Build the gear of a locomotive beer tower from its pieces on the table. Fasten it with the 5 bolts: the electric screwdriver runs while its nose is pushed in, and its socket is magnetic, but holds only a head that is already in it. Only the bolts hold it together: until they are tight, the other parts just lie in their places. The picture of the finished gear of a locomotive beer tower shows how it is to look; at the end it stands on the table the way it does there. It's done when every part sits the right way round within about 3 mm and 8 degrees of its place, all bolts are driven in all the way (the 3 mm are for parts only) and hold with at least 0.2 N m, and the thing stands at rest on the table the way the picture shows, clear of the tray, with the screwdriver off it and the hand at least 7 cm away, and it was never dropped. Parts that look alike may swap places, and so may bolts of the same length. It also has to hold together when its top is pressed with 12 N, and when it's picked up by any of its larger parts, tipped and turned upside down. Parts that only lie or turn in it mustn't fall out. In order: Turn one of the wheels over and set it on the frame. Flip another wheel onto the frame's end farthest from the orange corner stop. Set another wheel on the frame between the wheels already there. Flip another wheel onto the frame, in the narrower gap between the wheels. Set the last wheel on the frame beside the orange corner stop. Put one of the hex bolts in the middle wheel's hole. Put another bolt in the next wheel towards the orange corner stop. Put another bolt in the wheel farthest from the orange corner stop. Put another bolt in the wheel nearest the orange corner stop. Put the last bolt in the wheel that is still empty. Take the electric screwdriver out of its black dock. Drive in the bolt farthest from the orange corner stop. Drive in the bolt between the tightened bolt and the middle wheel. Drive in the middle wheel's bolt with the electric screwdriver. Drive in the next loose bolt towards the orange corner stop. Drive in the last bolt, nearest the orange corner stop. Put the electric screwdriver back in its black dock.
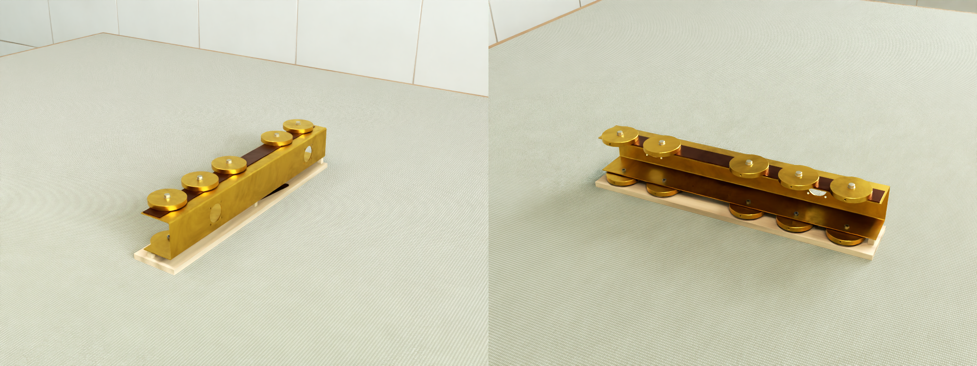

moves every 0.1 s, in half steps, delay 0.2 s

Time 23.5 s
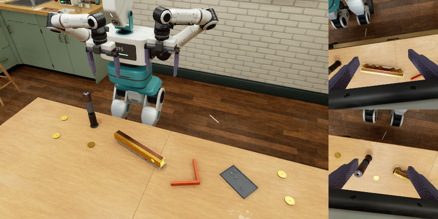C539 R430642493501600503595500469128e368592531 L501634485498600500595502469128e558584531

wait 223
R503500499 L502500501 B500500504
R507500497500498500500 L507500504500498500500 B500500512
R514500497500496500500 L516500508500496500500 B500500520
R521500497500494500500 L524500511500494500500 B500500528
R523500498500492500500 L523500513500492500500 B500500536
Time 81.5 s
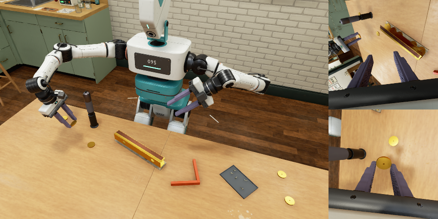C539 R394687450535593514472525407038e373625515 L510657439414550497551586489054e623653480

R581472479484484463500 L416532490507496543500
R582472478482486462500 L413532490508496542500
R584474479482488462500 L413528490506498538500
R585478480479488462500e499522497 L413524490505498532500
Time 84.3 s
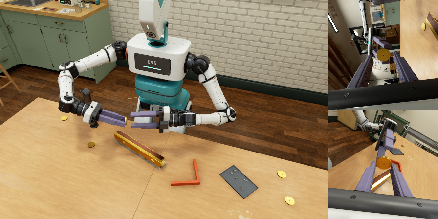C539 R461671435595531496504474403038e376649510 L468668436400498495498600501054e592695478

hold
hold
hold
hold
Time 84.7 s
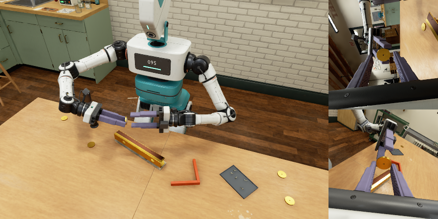C539 R461671435595530496504474403038e376649510 L468668436400498495498600501054e592695478

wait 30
L497500501
L488500499
L482500498
L483500496500502500500
L485500497
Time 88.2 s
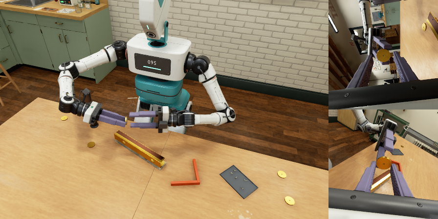C539 R461671435595530496504474403038e376649510 L465668436400498496498600501054e591696477

L487500498
L488500499
L493500500
hold
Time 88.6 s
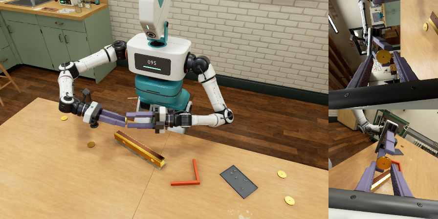C539 R461671435595530496504474403038e376649510 L462668435400498497498600501054e588696475

hold
L500500500500500500460
L500500500500500500460
L500500500500500500460
hold
L500498500500500500461
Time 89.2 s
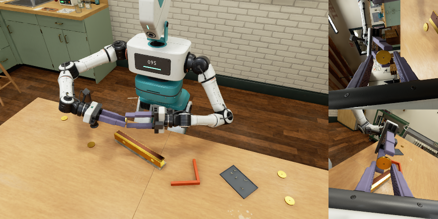C539 R461671435595530496504474403038e376649510 L462668435400498496498600501039e588696475

hold
hold
hold
hold
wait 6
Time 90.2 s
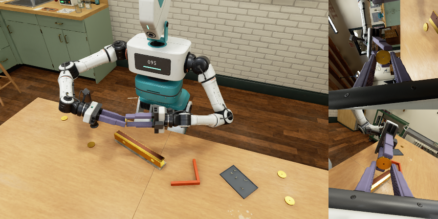C539 R461671435595530496504474403038e376649510 L462668435400498496498600501038e588696475

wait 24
R500502500500500500515
R500502500500500500512
hold
hold
hold
R500498500 L500502500
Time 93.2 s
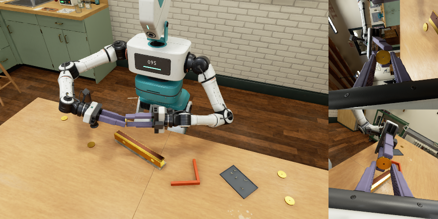C539 R461671435595530496504474403050e376649510 L462668435400498496498600501038e588696475

R496498499 L506502499499500497500
R478500500 L518504498496500492500
R458500498 L530506498491500482500
R436500496 L537508495483502467500
R420498495 L538512489477504458500
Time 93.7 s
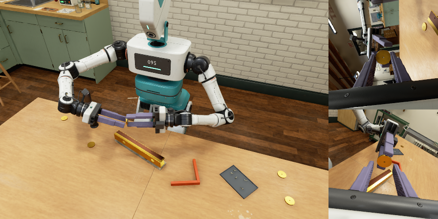C539 R458671435595530496504474403050e375649511 L465669435400502496502600498038e592693474

R411500494 L536514485475508455500
R410500495e497488501 L533514486476510453500
R417500498 L533516486477510451500
R427498497 L530518487478512450500
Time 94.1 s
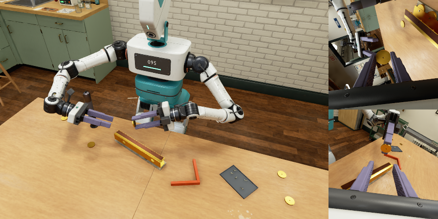C539 R440671434595530495503474403050e375648512 L473671433406533497533592480038e597679462

R445500500 L526520486480516451500
R462502499 L526522486480520451500
R481500499 L525522488482520452500
L525524488484522451500
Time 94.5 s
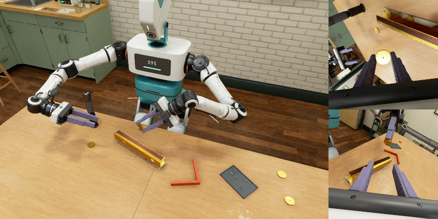C539 R425671434595530495503474404050e375647511 L479676429424565498560570461038e590667450

L526530486487524451500
L525534488487524451500
L522540488489524452500
L522544488492526454500e452450475
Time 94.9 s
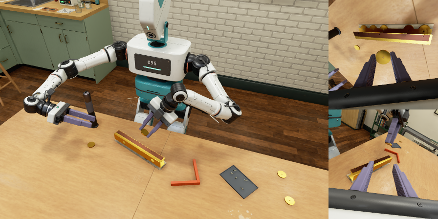C539 R424671434595530495504474404050e375647511 L485682426453588500572539443038e577658441

L521554490495526456500e460444481
L520560492497522462500e464454486
L513564494499516473500e472478491
R500502500 L508558496499510483500
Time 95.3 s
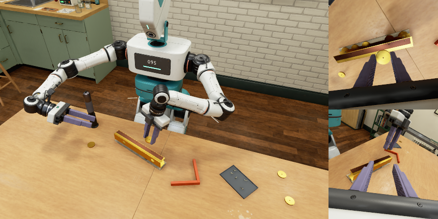C539 R424670434595530495504474404050e376646511 L489693424486599501568510427038e567648436

L505544496499506490500
L503530499
L502520501
L500512500
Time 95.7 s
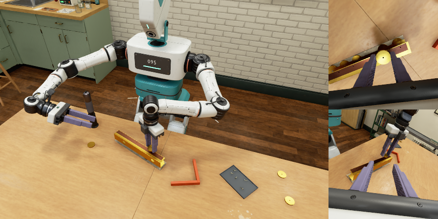C539 R424671434595530495504474404050e376646511 L491704423499600501563502422038e564649436

L500506500
hold
hold
hold
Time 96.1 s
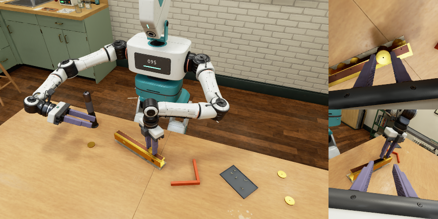C539 R424671434595530495504474404050e376646511 L491707423499600501563502422038e565650436

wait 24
L497502501502500501500
L497504501
L499504502
L500504500
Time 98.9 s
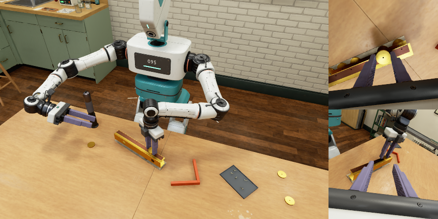C539 R424671434595530495504474404050e376646511 L491707423498600502563503423038e564650436

hold
L500502500
L500502500500500500514
L500502500500500500508
hold
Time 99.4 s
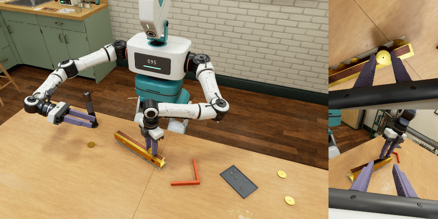C539 R424671434595530495504474404050e376646511 L491708423498600502563503422038e564651436

hold
hold
hold
hold
hold
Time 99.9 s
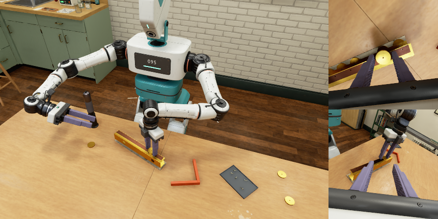C539 R424671434595530495504474404050e376646511 L491708423498600502563503423046e564651436

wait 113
R499500502 L498498499
R486500507 L494482501
R468502512 L489464502499502502508
R449500519 L470452506498506506500
R440498525 L448450513499508509500
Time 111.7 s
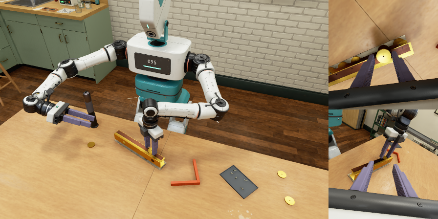C539 R420671435595530495504474404050e375646511 L490704424498600502563503422046e563649436

R445500521 L431458517497512512500
R457500515 L418472518496514514500
R477500509 L410486520494514516500
L408494523493514517500
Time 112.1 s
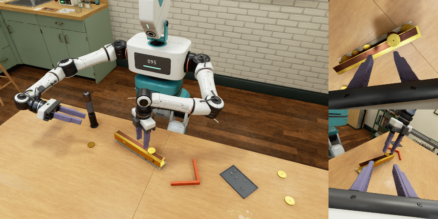C539 R409671440595530495503474404050e374646512 L476695427489599500555506417054e555646435

L410500524493514517500
L411504522493514517500
L411508525493516517500
L412512523493514517500
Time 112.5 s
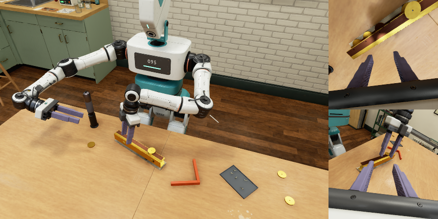C539 R408671440595530495504474404050e374646512 L455695432477597497545508411054e543647436

L412518521492514516500
L411522518492514516500
L410526520492514516500
L415532520490512515500
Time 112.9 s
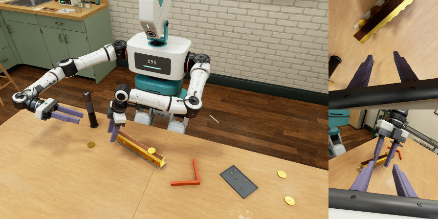C539 R408671440595530495504474404050e374646512 L436698437465594496534508406054e532649438

L416538521490512515500e456530523
L419544521490512515500
L431548517491510513500
L446548512493508510500
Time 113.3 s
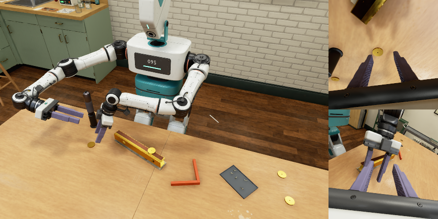C539 R408671440595530495504474404050e374646512 L417707442455589493524505403054e521655444

L467544507496504507500
L484538502497502505500
L496522499
L501508498
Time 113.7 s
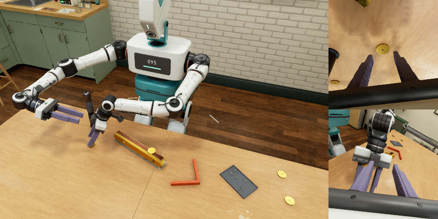C539 R408671440595530495504474404050e374646512 L409716444450586492520502402054e517660448

hold
hold
L500500500
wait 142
L498498499501500503500
L494492498499500509500
L492498497497500512500
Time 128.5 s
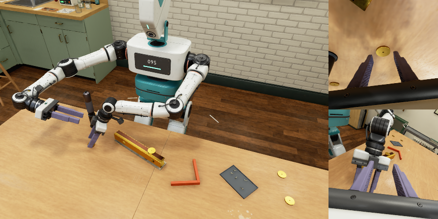C539 R408671440595530495504474404050e374646512 L409717444450586492520502402054e517660447

L494510498498500511500
L497518501498500506500
L498518499
L500514500
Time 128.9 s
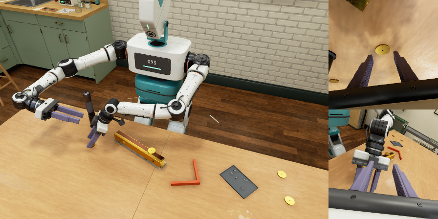C539 R408671440595530495504474404050e374646512 L408718444443582491520502402054e520663447

hold
hold
L500500500500500500460
L500500500500500500460
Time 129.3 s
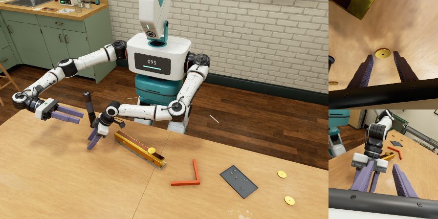C539 R408671440595530495504474404050e374646512 L407720444443582490519502402054e520664447

L500500500500500500460
L500500500500500500460
L500500500500500500490
L500500500500500500490
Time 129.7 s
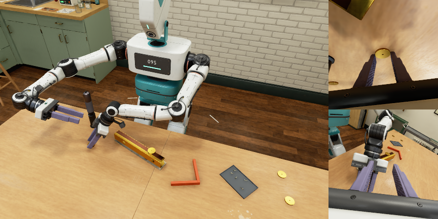C539 R408671440595530495504474404050e374646512 L407720444443581490519502402038e520664447

L500500500500500500490
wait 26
L500492500502498501500
L503474499503496502500
L506454499508490503500
L513440499518480505500e517492489
L520436499528470509500
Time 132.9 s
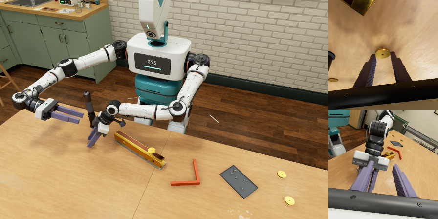C539 R408671440595530495504474404050e374646512 L408715443442581490523505403038e521662446

L524442499534464510500
L524448499536462512500
L525456502538462511500
L523462501538462511500
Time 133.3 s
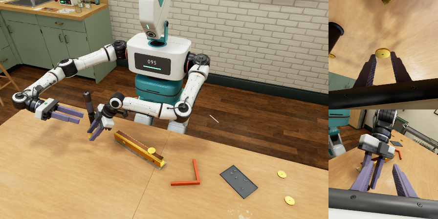C539 R408671440595530495504474404050e374646512 L413702443438578494546530416038e527662443

L523468501539462509500
L522470503541462508500
L523472501541462508500
R502500501498498499504 L523474501541462508500e523526505
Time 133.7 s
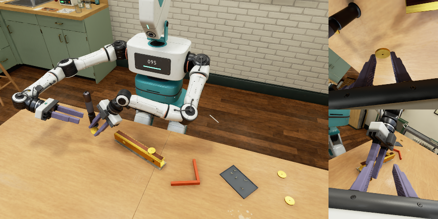C539 R408671440595530495504474404050e374646512 L418694444434575498564555446038e534665443

R507498500492496497500 L523474501541464508500
R513498502486494496500 L524476499542464506500
R519498503479492491500 L527478499544464505500
R525498502473490490500 L524478499544464505500
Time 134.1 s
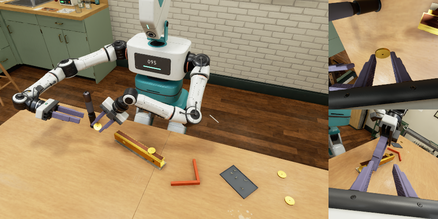C539 R409670440596528496506468405050e374647512 L424688444430571502570570486038e539670443

R529496503470488487500 L523482501543466504500
R533496505468488486500 L522482503543466504500
R533498505468490486500 L521482502545466504500
R533498505468490486500 L522482500547468502500
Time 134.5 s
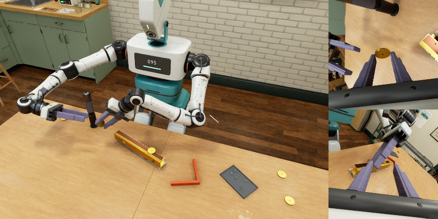C539 R416670441598518500509447416054e375651513 L429683444426567506566570529038e543674445

R533498505468490486500 L522482500545468501500
R536498504468492486500 L522482503545468501500e511522512
R540498505469494485500 L522482503547468502500
R543498504471494486500 L522482500548470500500
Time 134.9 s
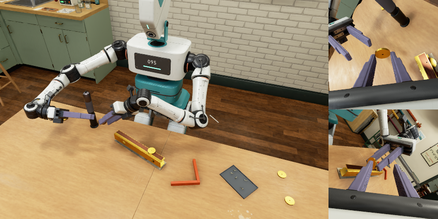C539 R423670442600509503508427432054e376656513 L434679443423564510553553566038e546678447

R544496503474494488500 L520484499547470498500
R541496503479496491500e503512502 L519486501547470498500
R536498504487498494500 L521486502547472498500
R527500503495500497500 L519486503549472499500
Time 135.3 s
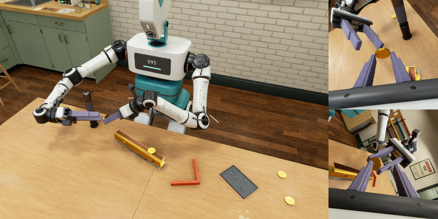C539 R433669443600500506503415448054e377661514 L439676443421560514534523591038e549681449

R513500499498500499500 L516486501549472499500
R503500499 L516488498548474496500
L514488500549474494500e499512512
L511488502547476495500
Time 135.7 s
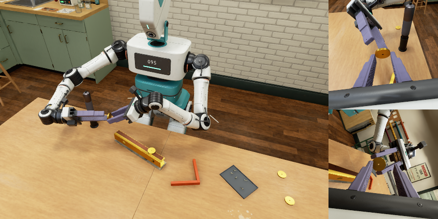C539 R436669443600499507502413450054e378662514 L443673443419555519514487598038e551684451

L504490501541480496500
L498492499534484496500
L490496501523490498500
L488498499513494499500
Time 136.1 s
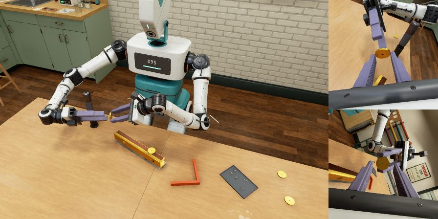C539 R436669443600499506502413450054e378662514 L444671443418552523498456590038e550686452

L493498500506496499500
hold
hold
hold
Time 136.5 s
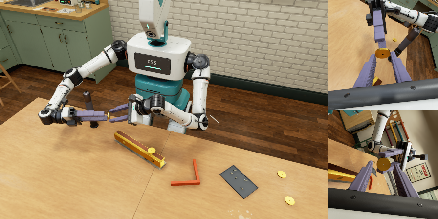C539 R436669443600499507502413450054e378662514 L442670443417551524494451587038e549686453

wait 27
R504500501
R516498501499502497500
R521498502
R519500501
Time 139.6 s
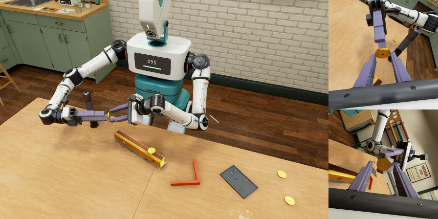C539 R438669443600498506501413450054e377662515 L442670443417551524494451587038e549686453

R513500499
hold
R502500501
R500500500500500500460
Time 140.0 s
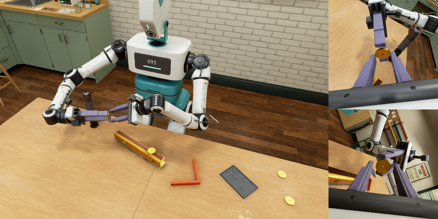C539 R441669443600498506501413450054e377663515 L442670443417551524494451587038e549686453

R500500500500500500460
R500500500500500500460
hold
R500500500500500500460
R500500500500500500490
R500500500500500500490
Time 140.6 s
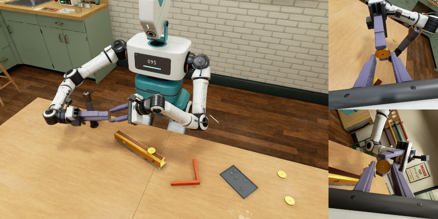C539 R441669443600498506501413450038e377663515 L442670443417551524494451587038e549686452

R500500500500500500490
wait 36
L500500500500500500514
L500500500500500500512
hold
hold
hold
hold
R497500501501500503500 L503500499
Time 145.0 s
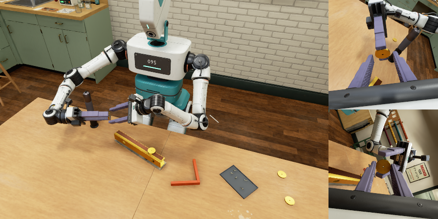C539 R441669443600498506501413450038e377663515 L442670443417551524494451587050e549686452

R492502502505500511500 L521502497498500499500
R487504506509500518500 L544504495496502495500
R490506508516502530500 L567508494491504489500
R497510508521504540500 L582510489484508485500e545486489
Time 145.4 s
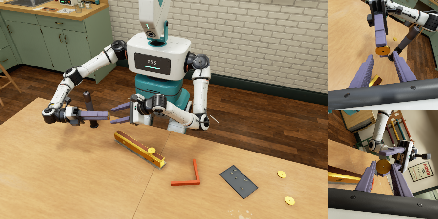C539 R439670444600505506507416447038e376660516 L447671443418553523494452588050e553686452

R503514509524506547500 L585512484483510482500
R506516509526508548500 L583514480483510479500
R508518510523512549500e487442506 L581516479481510478500
R509518511521514548500 L579516478481512478500
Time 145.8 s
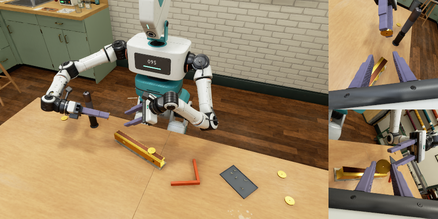C539 R440672446593537506531433432038e372650518 L465673440427566520494464593050e563682450

R511518512521516548500 L578516480481514478500e552458484
R512520511520518549500 L578518477482514476500e556452484
R514522512517520547500 L578518477484512477500e558446488
R514526512514522548500 L577516479485514476500e560440492
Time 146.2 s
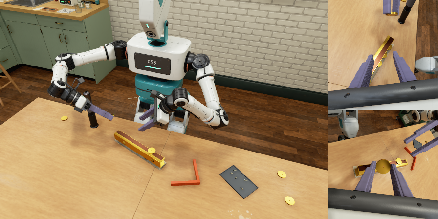C539 R442676448573568504542460418038e371638517 L482677435441579516499479598050e575673447

R515530510514522548500 L577516479485514476500e557438497
R515532510512524547500 L577518479485514476500e552444501
R515538510510526547500 L575518480485516476500e543452504
R516544508508526546500 L575516480487516477500e539454507
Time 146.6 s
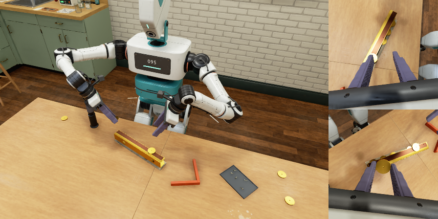C539 R446683451544590503537484409038e375628511 L499681430458590511506491599050e587660446

R516550508505526544500 L577516479488516475500e538452508
R513558509502524540500 L578518477488516475500e531460508
R510558507499518531500 L576516476488516475500e525462509
R508556506499512519500 L573516477489516473500e521468509
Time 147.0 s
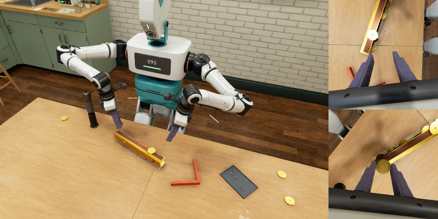C539 R449694453512599501522498402038e385621500 L516685425476597505518499598050e596651448

R503544502501506510500 L566514477489516476500e517468507
R499534502e508510491 L559514479493514478500
R500520500500502500500 L546510485495510482500
R503510499 L533508490496506488500
